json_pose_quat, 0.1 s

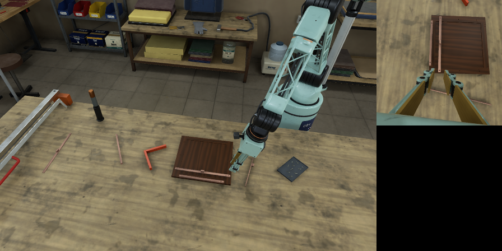R 292 -723 115, -17 -20 -97, -73 68 -1, 32. Base. Camera 855 -1258 1120, -64 32 -70, 45 89 0
{"arm": {"position": [0.292, -0.723, 0.115], "rotation": [0.117, 0.396, -0.909, 0.058], "gripper": 0.032}, "base": [0.000, 0.000, 0.000]}

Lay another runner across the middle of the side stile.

{"arm": {"position": [0.296, -0.697, 0.111], "rotation": [0.187, 0.384, -0.900, 0.081]}}
